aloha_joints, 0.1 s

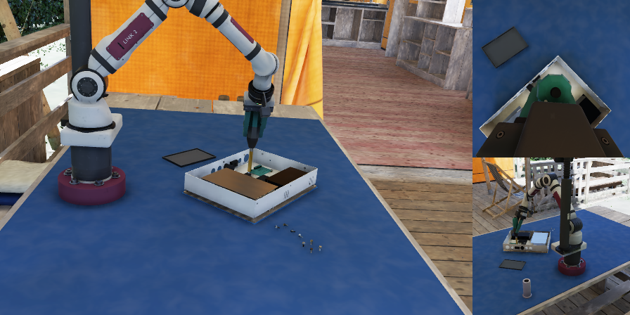R joints -6 36 94 18 62 -124, 428 153 140, -2 45 -89, 100 2 -1, 34. Camera 283 -1167 557, 7 93 -35, 100 -5 8
[-0.100, 0.627, 1.646, 0.311, 1.081, -2.158, 0.43]

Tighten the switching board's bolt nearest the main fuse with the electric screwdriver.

[-0.101, 0.623, 1.648, 0.309, 1.078, -2.154, 0.01]
